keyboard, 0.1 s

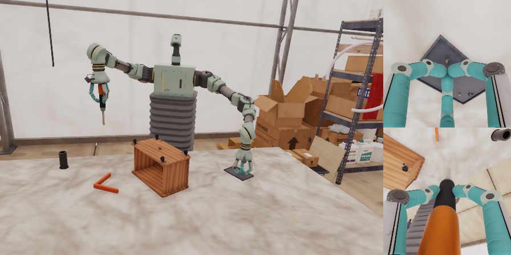R -443 315 1316, 7 100 -2, -66 6 75, 22, tips 0 -21 144, 16 8 144, -16 10 144. L 324 681 1306, -1 100 0, -94 0 -33, 5, tips 0 10 133, 9 -5 132, -9 -5 132. Base. Camera 705, 2 31 95, 100 -6 0

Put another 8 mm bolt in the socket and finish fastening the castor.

R> x15
